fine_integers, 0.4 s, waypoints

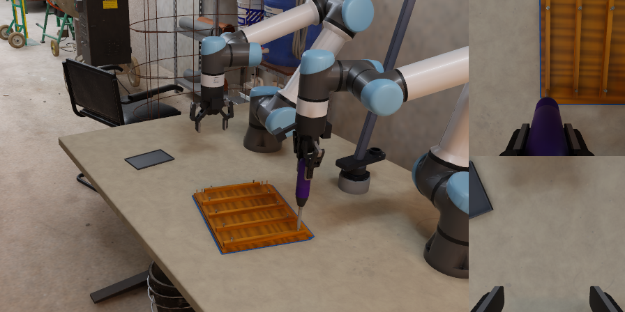R 332 -354 910, 0 0 -100, -97 26 0, 83. L 349 133 977, 0 0 -100, -26 -97 0, 36. Camera 1157 989 1547, -51 -75 -43, -83 55 4
33245,-35433,90961,19139,-24903,-25,8287,34865,13335,97689,31131,-4058,-11,3599

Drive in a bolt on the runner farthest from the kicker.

33243,-35443,90965,19135,-24900,-25,8286,34861,13329,97260,31133,-4057,16,2617
